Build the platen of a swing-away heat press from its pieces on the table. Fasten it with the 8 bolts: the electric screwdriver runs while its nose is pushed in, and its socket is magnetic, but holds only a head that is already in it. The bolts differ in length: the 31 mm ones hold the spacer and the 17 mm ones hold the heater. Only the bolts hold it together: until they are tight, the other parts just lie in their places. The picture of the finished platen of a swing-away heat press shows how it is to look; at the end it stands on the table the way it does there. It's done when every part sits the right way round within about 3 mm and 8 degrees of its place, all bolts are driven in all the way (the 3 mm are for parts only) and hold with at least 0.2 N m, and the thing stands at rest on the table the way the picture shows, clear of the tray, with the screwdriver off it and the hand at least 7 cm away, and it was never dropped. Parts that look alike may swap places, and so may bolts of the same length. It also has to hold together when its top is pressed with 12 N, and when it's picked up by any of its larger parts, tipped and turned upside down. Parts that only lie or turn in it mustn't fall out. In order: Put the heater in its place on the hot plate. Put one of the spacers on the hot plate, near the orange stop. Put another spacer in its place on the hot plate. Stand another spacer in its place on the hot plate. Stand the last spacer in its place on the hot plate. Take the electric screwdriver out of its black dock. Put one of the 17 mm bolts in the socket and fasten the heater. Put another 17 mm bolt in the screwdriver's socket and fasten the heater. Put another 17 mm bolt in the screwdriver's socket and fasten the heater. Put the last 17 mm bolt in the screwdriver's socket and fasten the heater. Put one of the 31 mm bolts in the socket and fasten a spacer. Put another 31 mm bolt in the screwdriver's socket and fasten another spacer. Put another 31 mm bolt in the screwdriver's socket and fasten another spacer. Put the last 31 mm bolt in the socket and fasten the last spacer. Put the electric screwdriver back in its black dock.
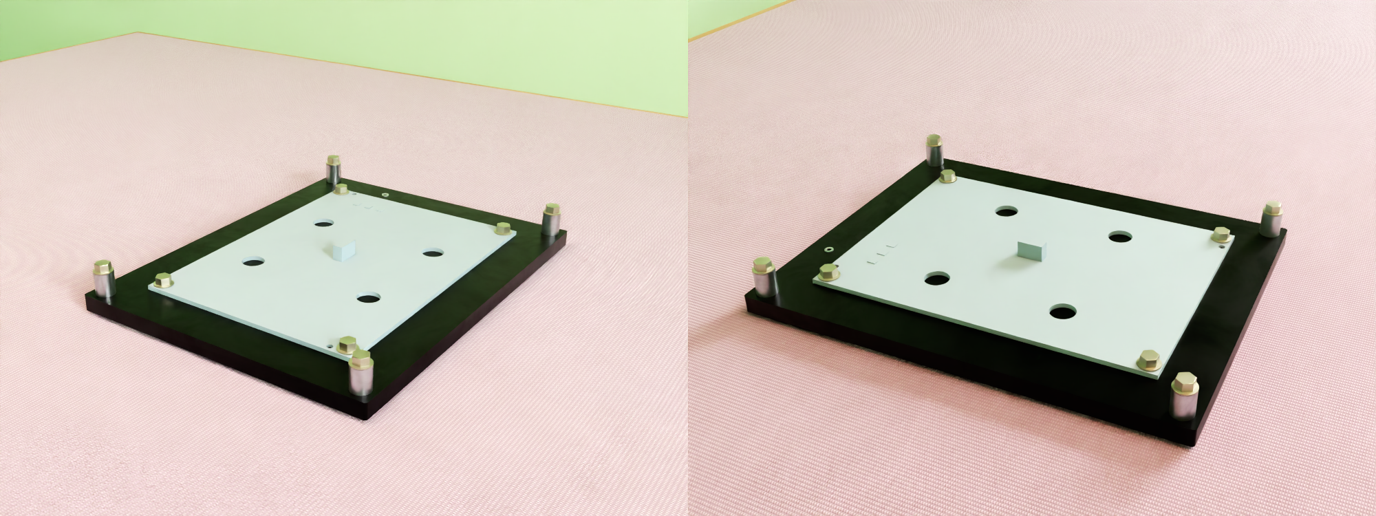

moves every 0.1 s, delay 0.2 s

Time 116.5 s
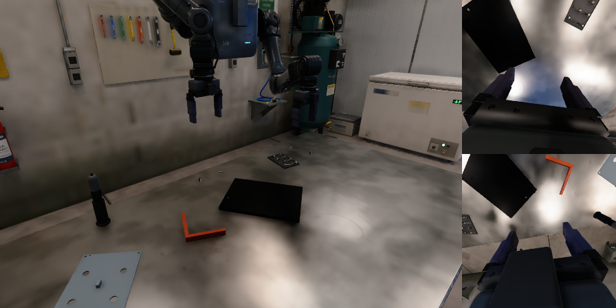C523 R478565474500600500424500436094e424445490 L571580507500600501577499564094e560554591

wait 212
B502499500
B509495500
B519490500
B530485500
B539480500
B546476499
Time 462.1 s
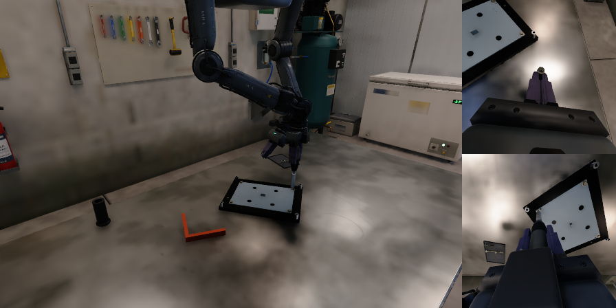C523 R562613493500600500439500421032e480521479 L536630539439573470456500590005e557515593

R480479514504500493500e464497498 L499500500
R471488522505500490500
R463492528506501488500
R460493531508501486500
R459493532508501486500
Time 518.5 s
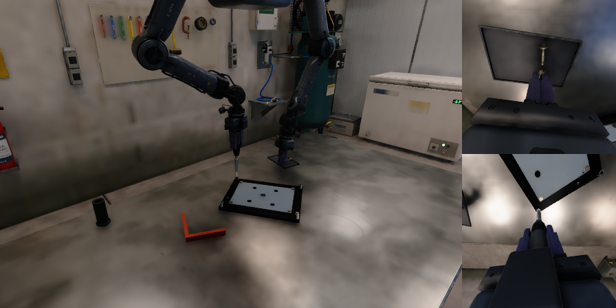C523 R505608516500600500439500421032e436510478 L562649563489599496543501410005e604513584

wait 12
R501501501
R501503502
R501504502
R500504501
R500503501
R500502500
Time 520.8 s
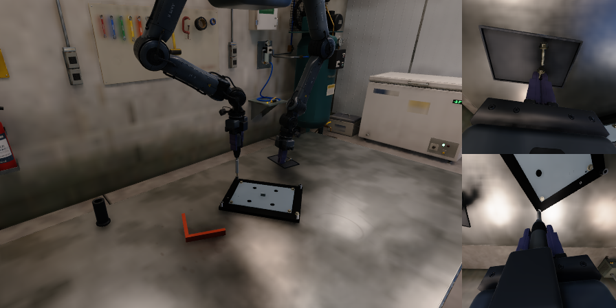C523 R505610516500600500439500421032e437510479 L562649563489599496543501410005e604513584

R498503497
R498503498
R500501501
R501500502
R502500502
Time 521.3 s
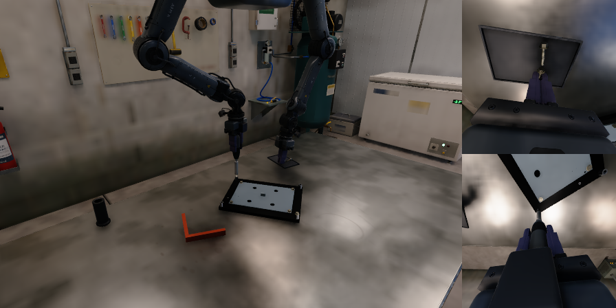C523 R505611516500600500439500421032e437510479 L562649563489599496543501410005e604513584

hold
hold
hold
R499500500
hold
hold
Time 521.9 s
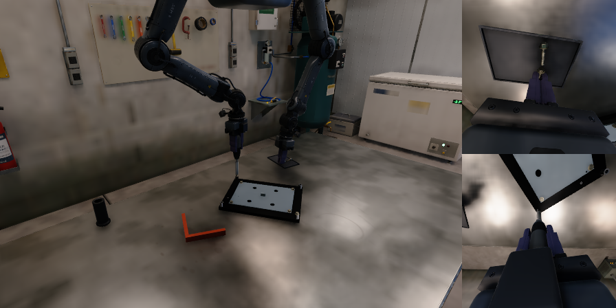C523 R505612516500600500439500421032e437511480 L562649563489599496543501410005e604513584

hold
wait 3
R500500500 L500492500
R500502500 L500480500
R500503500 L501473499500498499500
R500503500 L501470498500494499500
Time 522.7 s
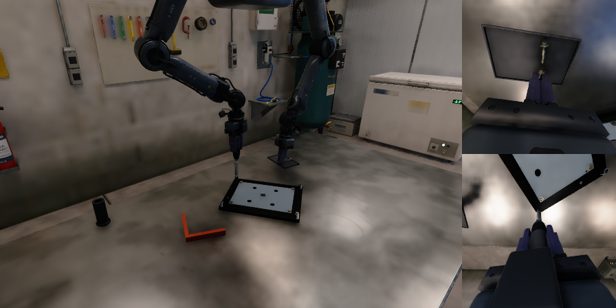C523 R505612516500600500439500421032e437511480 L562646563489599496543501410005e605512585

R500504501 L499477497501487499500
R500503501 L499488497501478498500e500496510
L498495497502473497500
L498497497503470497500
R500503500 L497497498503469498500
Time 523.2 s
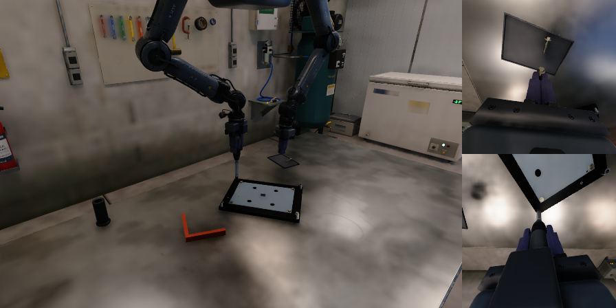C523 R505613516500600500439500421032e438511480 L562635562492600495560501420005e611507592

L497497498503469498500
R500503500 L497497497503470498500
R500503500500500500500 L497497497504470498500
R500503500 L496497498504469499500
L496497498504469500500
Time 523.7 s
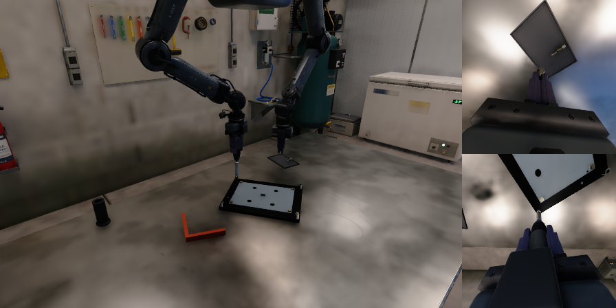C523 R505613516500600500439500421032e438511481 L560633560499600499595501468005e603508598

R500503500 L496498498504470500500
R499504500 L496497497504470500500e485502507
L496497497504470501500
L496497497503469502500
R499503499 L495497497503469502500
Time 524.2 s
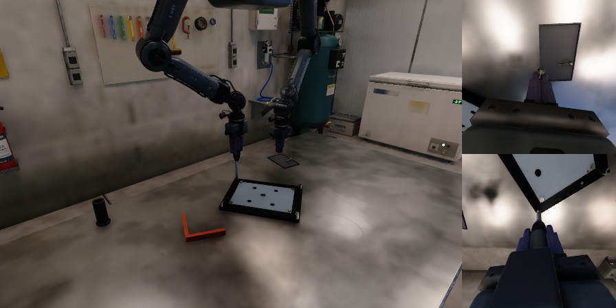C523 R505614516500600500439500421032e438511481 L558632558498600507595500532005e594509603

R499504499 L496498497503470502500
L496498496503470503500
L495497496503469503500e479498507
R500503500 L495497496502469503500
L495497495502470504500
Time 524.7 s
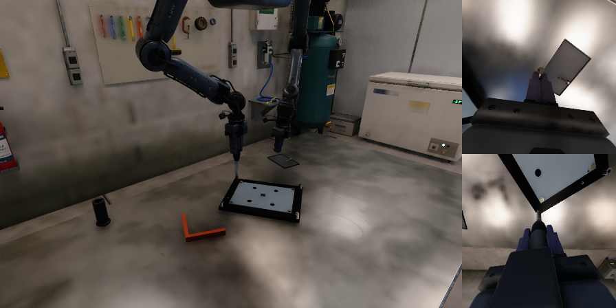C523 R505614516500600500439500421032e438511481 L556630556489599509564500576005e582509608

R499504500 L493497494502471507500
R499504499 L491496492502471510500
L489496490501472513500
L487496488500474516500e480504490
R499504500 L485496486498477519500
